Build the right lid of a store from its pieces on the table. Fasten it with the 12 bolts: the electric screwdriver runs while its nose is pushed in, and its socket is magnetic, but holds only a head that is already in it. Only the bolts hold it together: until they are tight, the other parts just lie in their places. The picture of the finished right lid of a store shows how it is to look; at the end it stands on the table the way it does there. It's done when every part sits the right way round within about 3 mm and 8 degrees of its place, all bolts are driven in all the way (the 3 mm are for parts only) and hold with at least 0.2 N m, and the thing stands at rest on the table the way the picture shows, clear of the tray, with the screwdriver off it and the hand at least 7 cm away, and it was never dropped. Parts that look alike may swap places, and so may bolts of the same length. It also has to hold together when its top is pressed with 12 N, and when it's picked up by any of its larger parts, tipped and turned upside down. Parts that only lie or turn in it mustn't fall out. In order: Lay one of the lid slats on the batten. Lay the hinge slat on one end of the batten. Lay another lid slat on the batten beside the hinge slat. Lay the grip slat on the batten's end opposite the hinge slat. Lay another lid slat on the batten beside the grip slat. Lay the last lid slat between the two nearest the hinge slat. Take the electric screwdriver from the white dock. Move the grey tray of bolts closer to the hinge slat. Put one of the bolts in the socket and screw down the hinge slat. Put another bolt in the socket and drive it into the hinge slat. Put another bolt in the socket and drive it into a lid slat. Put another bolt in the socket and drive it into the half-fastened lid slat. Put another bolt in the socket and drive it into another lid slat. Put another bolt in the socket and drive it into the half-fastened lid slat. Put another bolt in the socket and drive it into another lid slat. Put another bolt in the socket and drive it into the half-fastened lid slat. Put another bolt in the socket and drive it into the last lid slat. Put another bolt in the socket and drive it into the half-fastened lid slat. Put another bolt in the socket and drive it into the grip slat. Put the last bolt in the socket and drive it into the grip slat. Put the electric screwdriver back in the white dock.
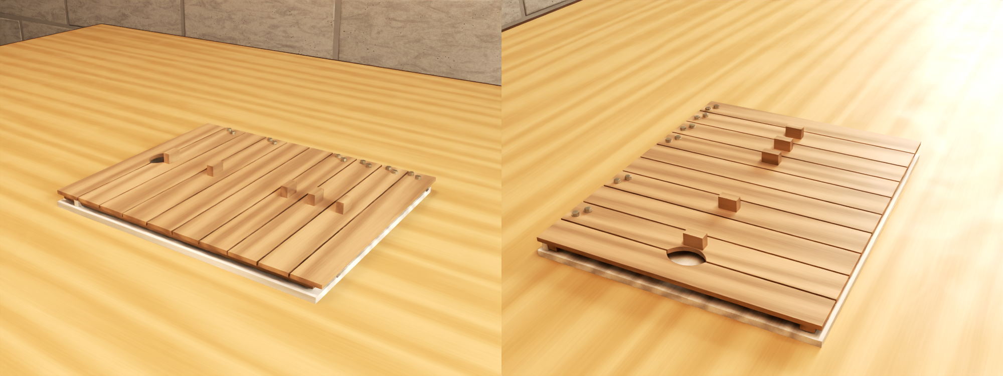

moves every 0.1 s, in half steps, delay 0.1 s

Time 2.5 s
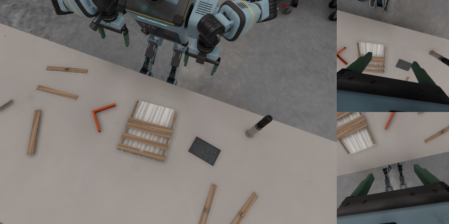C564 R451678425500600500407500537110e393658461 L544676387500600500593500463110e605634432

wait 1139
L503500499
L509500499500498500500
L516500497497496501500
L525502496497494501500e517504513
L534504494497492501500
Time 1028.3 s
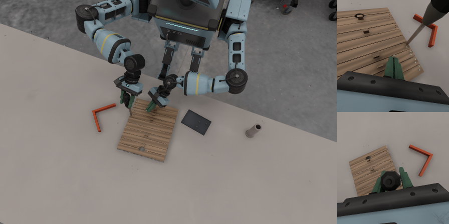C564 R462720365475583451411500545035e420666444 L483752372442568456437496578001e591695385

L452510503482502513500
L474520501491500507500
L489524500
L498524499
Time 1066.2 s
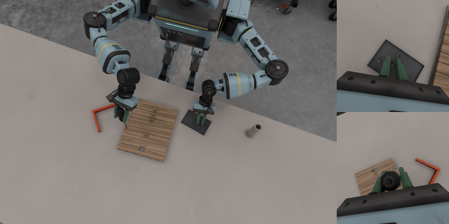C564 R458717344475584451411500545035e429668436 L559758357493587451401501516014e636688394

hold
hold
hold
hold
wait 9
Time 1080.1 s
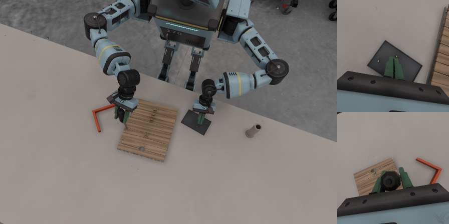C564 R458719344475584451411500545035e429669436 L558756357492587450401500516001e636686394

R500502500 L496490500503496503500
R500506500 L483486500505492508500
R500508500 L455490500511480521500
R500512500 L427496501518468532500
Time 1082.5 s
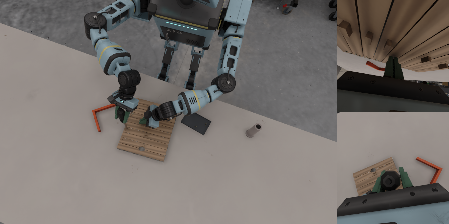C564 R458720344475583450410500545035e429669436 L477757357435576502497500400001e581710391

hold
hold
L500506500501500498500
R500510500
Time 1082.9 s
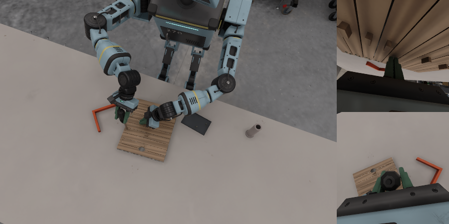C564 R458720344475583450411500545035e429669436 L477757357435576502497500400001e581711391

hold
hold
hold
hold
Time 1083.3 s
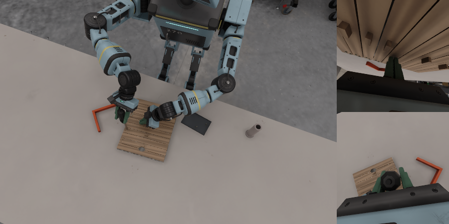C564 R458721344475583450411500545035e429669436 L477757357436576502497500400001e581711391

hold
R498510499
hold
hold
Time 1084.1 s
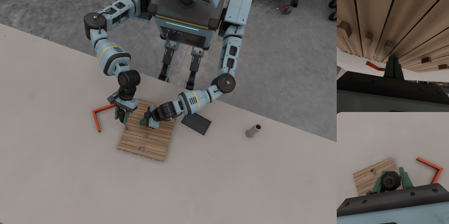C564 R458721344475583450411500545035e429669436 L477757357436576502497500400001e581711391

hold
hold
hold
R501508498
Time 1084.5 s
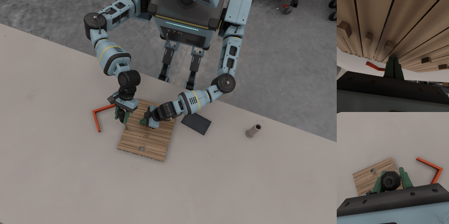C564 R458721344475583450411500545035e429669436 L477757357436576502497500400001e581711391

R500500500
R500492500
R500482500
R500472500
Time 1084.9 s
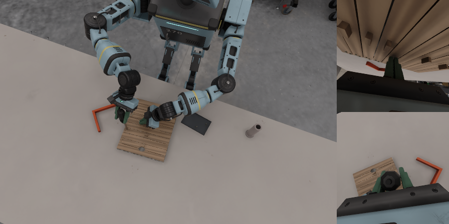C564 R458720344475583451410500545035e429669436 L477757357436576502497500400001e581711391

R500464500
R500474500
R501484498
hold
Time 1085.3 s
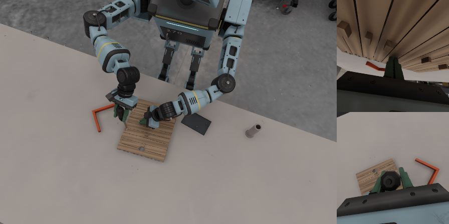C564 R458714344476584451410500545035e430666436 L477757357436576502497500400001e581711391

R500498500
hold
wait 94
R500492500 L502500501
R500482500 L502490501500498500500
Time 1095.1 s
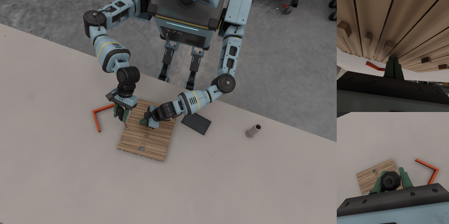C564 R458714344475584451411500545035e430666436 L477757357436576502497500400001e581711391

R500462500 L495470496499486504500
R502440501 L486446491496468511500
R509426503 L481432489496456516500
R521424508 L481430489497452518500
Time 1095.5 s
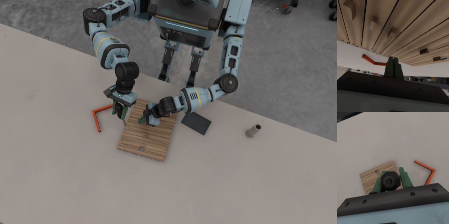C564 R458705344476584451411500545035e430663436 L476749355432573490513499401001e584709390

R534432513 L485442490498460516500
R549450518 L489460494498474512500
R547468517 L495478496498486506500
R534482513 L498490499
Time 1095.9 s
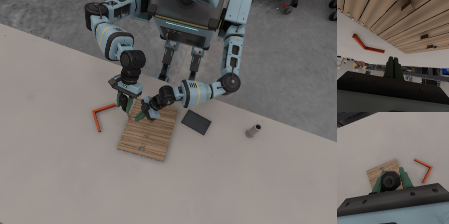C564 R466692347475583451410500545035e434656436 L473738353430566471538499407001e586706389

R519494507 L500496500
hold
hold
hold
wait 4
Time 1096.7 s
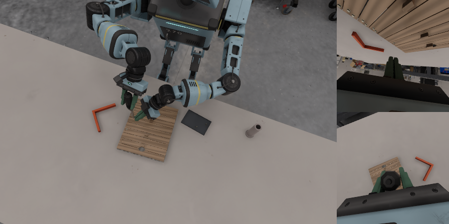C564 R469691348475584451411500545035e436654436 L473737353431566470539499408001e585706389

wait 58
L500498500
L499494497500504500500
L497488497500506500500e500486496
L497488497502508501500
L499488497500508500500
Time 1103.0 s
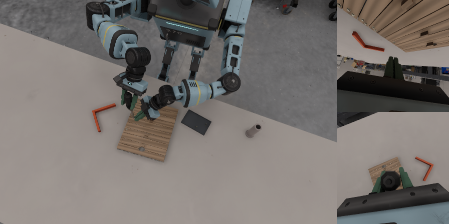C564 R469691348475584451411500545035e436654436 L472736353430566472536499407001e585705388

L499490497500506500500
L498492499500506500500
L500494500
L502494501
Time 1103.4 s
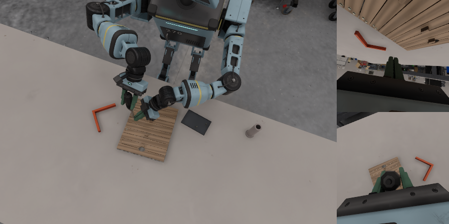C564 R469691348475584451411500545035e436654436 L472734352429566476532500405001e585703388

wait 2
L500498500
hold
L500496500
hold
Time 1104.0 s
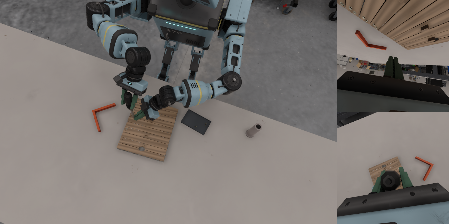C564 R469691348476584451411500545035e436654436 L472733352429566476531500405001e585703388

L498500499
L498500499
hold
L499500502
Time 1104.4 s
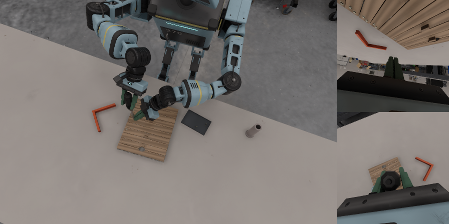C564 R469691348475583451411500545035e436655436 L472733352428566476531500405001e585703388

L501500503
hold
L502498501
L500498500
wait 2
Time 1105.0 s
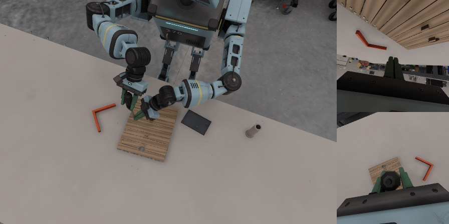C564 R469691348475584451411500545035e436654436 L472733352429566476531500405001e585703388

L500500500
hold
L500502500
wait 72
L500502500500500500514
L500502500500500500511
hold
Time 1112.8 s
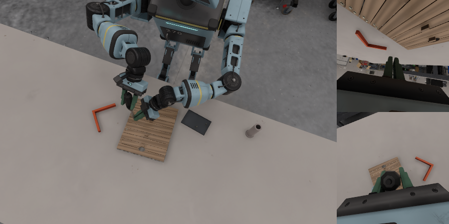C564 R469691348475583451411500545035e436655436 L472733352428566476531500405011e585703388

hold
L505500504
L515500506
L531504509
L549508512501502498500
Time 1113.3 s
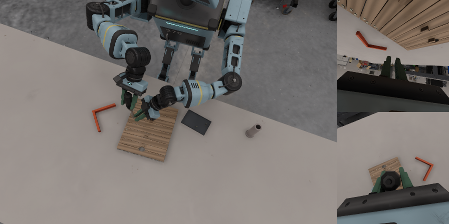C564 R469691348476584451411500545035e436654436 L473733353428566476531500405012e587703388

L569514511503502493500
L584518504503504486500e569492498
R498500499 L594522499504506484503
R494508498 L601526499504506482500
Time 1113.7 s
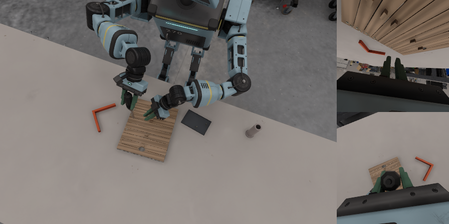C564 R469691348476584451411500545035e436654436 L487736355432570478530499404012e599704387

R485522494 L605530499505506481495e573488506
R476536491 L604526496505506481500
R467550486 L604526496505506481500
R459560483 L603528498506506479505
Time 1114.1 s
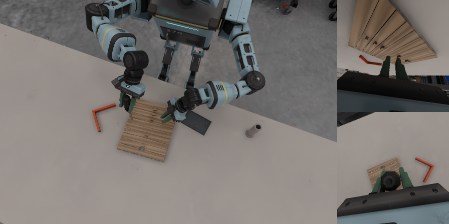C564 R466696347475584451411500545035e434657436 L510742354441579483525499403015e615701389

R458562482 L604526496506504479500
R461554483 L604524496505504481500e558484517
R474542488 L601524497505506481500
R485532494 L601524497505506481500
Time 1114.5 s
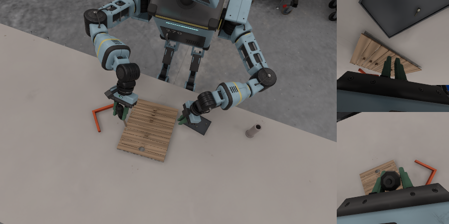C564 R458709343476584451411500545035e431664435 L532748354452587489522499402010e629699392

R494524498 L584526499506504485500
R497520501 L560530499504502489503
R499512502 L534532500503502493500
R499506502 L513528500501502496497
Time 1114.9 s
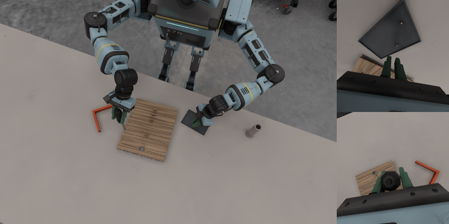C564 R456715342475584451410500545035e430668435 L550753354462592493518500402013e637699397

L502520501
R502500501
hold
hold
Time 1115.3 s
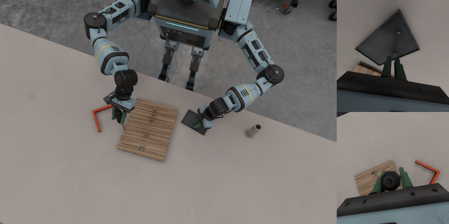C564 R455717342475584451411500545035e430668435 L552758354463593494517501402010e638700397

hold
hold
L500500500
hold
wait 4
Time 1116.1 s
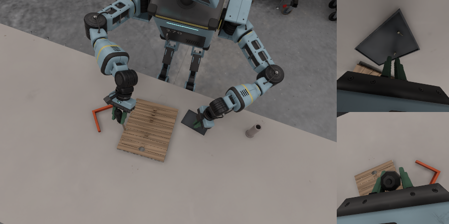C564 R456717342475584451411500545035e430668435 L551758354463593494518501402010e638700397

hold
hold
hold
hold
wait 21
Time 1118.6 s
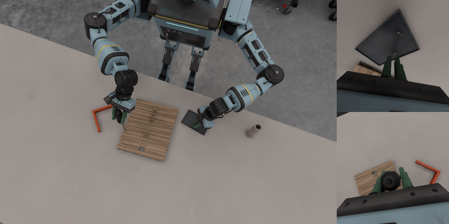C564 R456717342475584451411500545035e430668435 L551758354463593494518501402010e638700397

hold
hold
hold
hold
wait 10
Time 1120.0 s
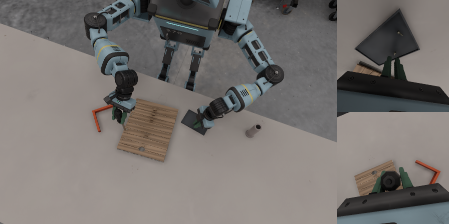C564 R456717342475584451411500545035e430668435 L552758354463593494518501402010e638700397

hold
hold
hold
hold
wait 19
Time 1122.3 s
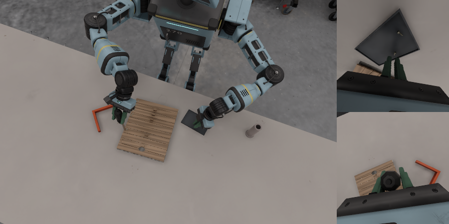C564 R456717342475584451411500545035e430668435 L551758354463593494518501402010e638700397

hold
hold
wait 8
L500506500
R499500502 L500510500
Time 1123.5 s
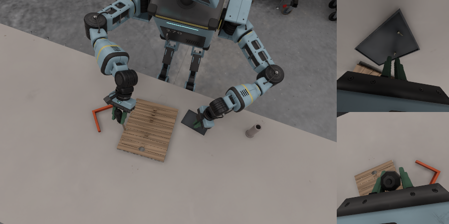C564 R456717342475584451411500545035e430668435 L551758354463593494518501402010e638700397

R499502502 L500514500
L497514501
R500500500 L499514502
L500510500
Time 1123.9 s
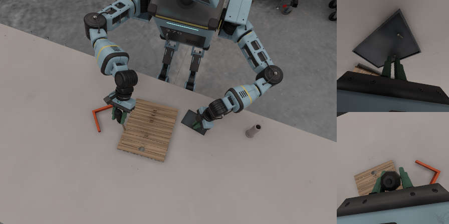C564 R455717342475584451411500545035e430668435 L551761354463593494518501402010e637701397

R502500501
L500502500
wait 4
R500500500
hold
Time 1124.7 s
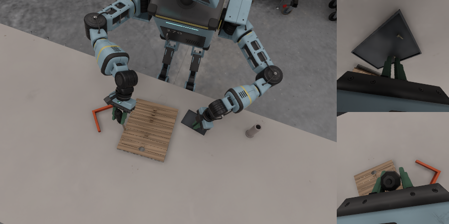C564 R456718342475584451411500545035e430669435 L551761354463593494518501402010e637702397

hold
R502500501 L500502500500500500490
hold
hold
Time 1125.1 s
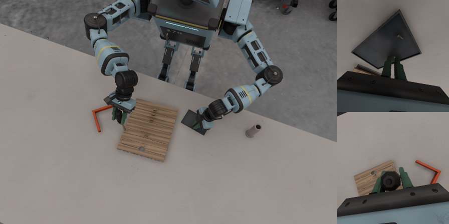C564 R456718342475584451411500545035e430669435 L551761354463593494518501402007e637702397

hold
L499500502
L499490502
L500480500e503484497
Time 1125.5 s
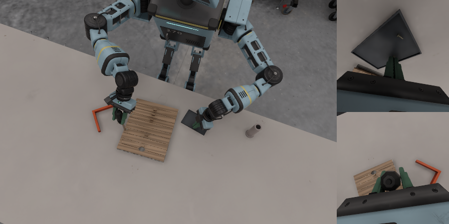C564 R456718342475584451411500545035e430669435 L551761354463593494518501402001e637702397

L500474500
L502476501
L500484500
hold
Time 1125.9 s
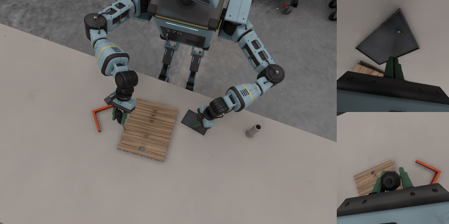C564 R456718342475584451411500545035e430669435 L551756354463593494518501402001e638699397

hold
hold
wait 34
L498496499498502499500
R500500500 L494488500494506500500
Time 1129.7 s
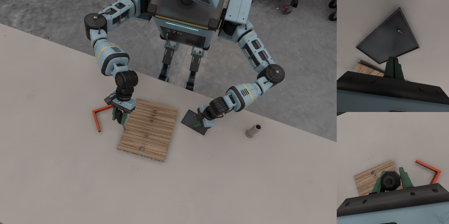C564 R456718342475584451411500545035e430669435 L551756354463593494518501402001e637699397

R500504500 L476486502485518499500
R499504502 L452492503473534498500
R499504502 L434498505465546498500
R500506500 L428498505458550497500
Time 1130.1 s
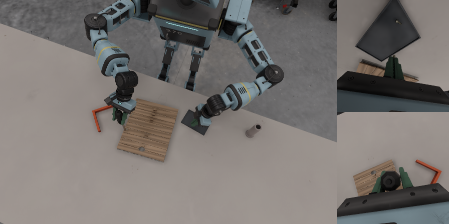C564 R456719342475584451411500545035e430669435 L546754354463592489504490401001e635699395

R500508500 L426498504457552495500
R500512500 L426500504458552493500e454498481
R500512500 L424498504457550490500
L424498504455550490500
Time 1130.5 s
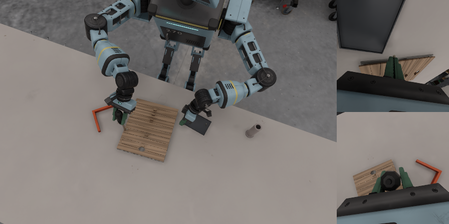C564 R456720342475583451411500545035e430670435 L530754355460588476466461414001e625700391

L423496506455550488500
R500510500 L426498504455548483500
L427496503454546481500
L427498503454546481500
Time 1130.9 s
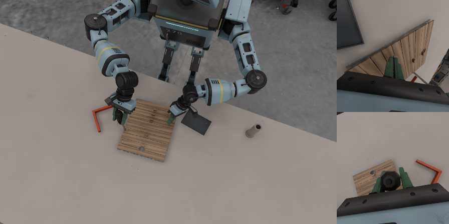C564 R456720342475583451411500545035e430670435 L514753356457582463435443450001e613699388

L426498504455544479500e429482491
L426496504453542476500
L427496507454542474500
L430498506455540472500
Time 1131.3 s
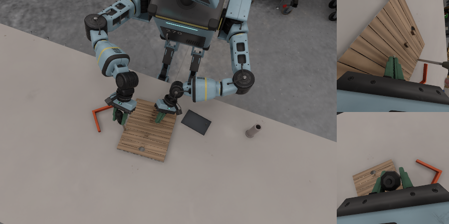C564 R456720342475583451411500545035e430670435 L497753356456574450415447495001e597696385

L430496504454538470500
L428496505454538470500
L430496506455534471500
L436498506458530469500
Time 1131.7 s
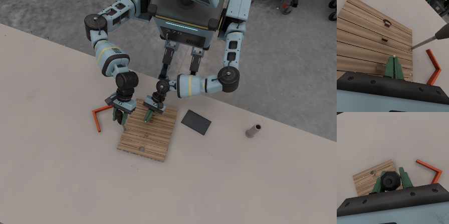C564 R456720342475583451410500545035e430670435 L482752357455565439411473536001e580692387

R500510500 L449504505468524477500
L470516501481514487500
L487524500491506495500
L496524500
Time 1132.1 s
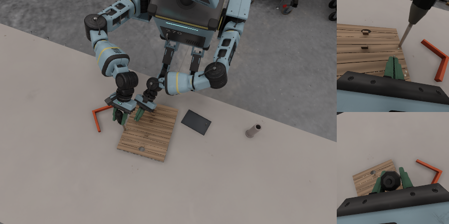C564 R456720342475583450410500545035e430670435 L471753358455558432416499555001e567691390

L498518499
L500512500
L501508498501500498500
hold
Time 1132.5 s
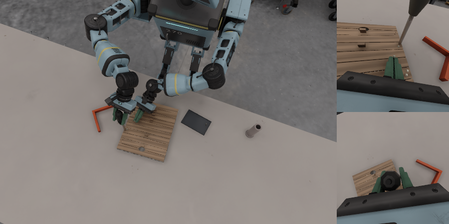C564 R456720342475583450410500545035e430670435 L470756358454557432417500556001e566694391

hold
hold
R498510499
hold
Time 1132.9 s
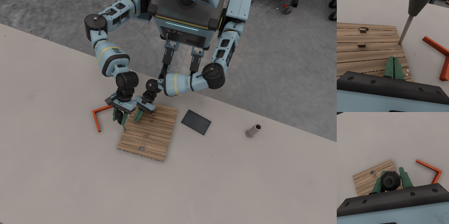C564 R456720342475583450410500545035e430670435 L470756358454557432417501556001e566694391

hold
hold
hold
hold
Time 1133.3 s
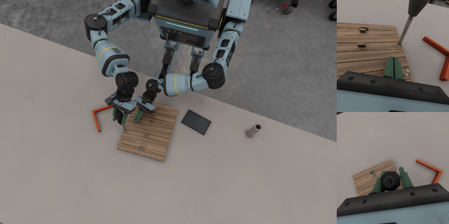C564 R456720342475583450410500545035e430670435 L470756358454557432417501556001e566694391

hold
R500510500
hold
hold
